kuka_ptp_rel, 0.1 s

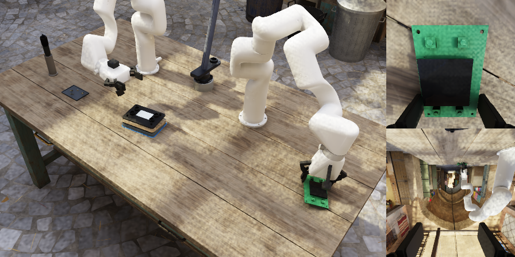R joints 12 7 -5 143 96 87 -150, 418 -44 989, 0 100 0, -100 0 -1, 87. L joints -32 22 -35 129 31 44 -62, 248 724 788, 8 -15 -98, 47 -86 18, 87. Camera 1283 988 1878, -59 -48 -65, -63 77 0

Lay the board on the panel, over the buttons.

L: PTP_REL {A1 -0.06, A2 0.10, A3 0.08, A4 -0.01, A5 0.11, A6 -0.08, A7 -0.08}
